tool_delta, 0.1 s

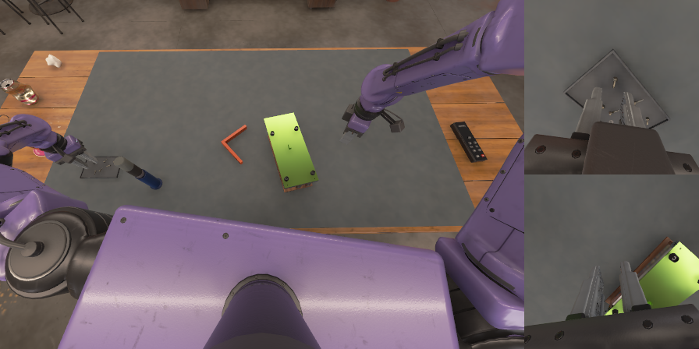R 280 544 348, 0 100 0, -48 0 -88, 25. L -688 694 321, 3 100 -4, 76 0 65, 27. Base. Camera 727, 0 93 36, 100 0 0

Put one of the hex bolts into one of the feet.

R500500500 L500500502500500500500 B500500500
